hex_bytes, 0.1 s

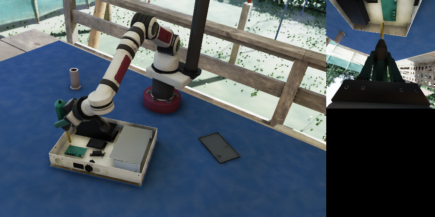R -266 609 741, -60 66 45, -40 23 -88, 34. Camera 768, 6 58 81, 100 -9 0

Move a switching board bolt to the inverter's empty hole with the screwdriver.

8118377F18247E07B5FFF
